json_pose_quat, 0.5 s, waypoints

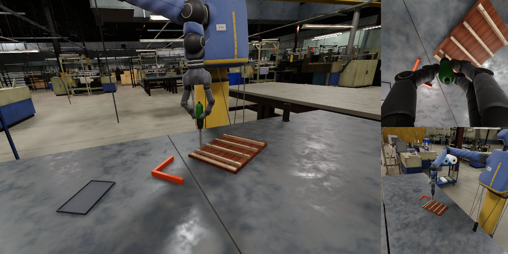R 734 -449 192, 0 3 -100, 36 93 3, 16, tips 0 -20 176, 15 21 178, -15 14 177. Base. Camera 1408 -690 374, -91 27 -31, 30 95 -6
{"arm": {"position": [0.734, -0.449, 0.192], "rotation": [0.004, -0.182, -0.983, -0.014], "gripper": 0.016, "thumb": [0.000, -0.020, 0.176], "index": [0.015, 0.021, 0.178], "middle": [-0.015, 0.014, 0.177]}, "base": [0.000, 0.000, 0.000]}

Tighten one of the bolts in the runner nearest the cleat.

{"arm": {"position": [0.734, -0.449, 0.186], "rotation": [0.005, -0.182, -0.983, -0.014], "gripper": 0.001, "thumb": [0.000, 0.003, 0.166], "index": [0.015, -0.003, 0.168], "middle": [-0.015, 0.000, 0.170]}}
